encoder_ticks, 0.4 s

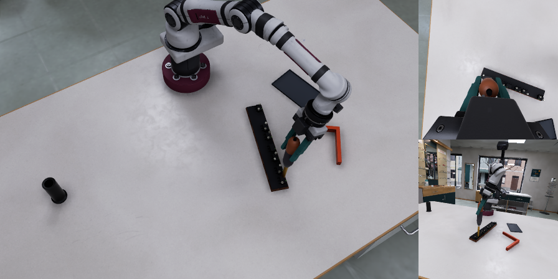R joints -14 53 51 -50 99 80, 517 48 185, -1 -34 -94, -100 5 0, 32. Camera 888 -409 1184, -44 25 -86, 50 86 -1
1885,2646,2627,1475,3179,2955,32

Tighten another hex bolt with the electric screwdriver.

1887,2650,2633,1480,3168,2967,0
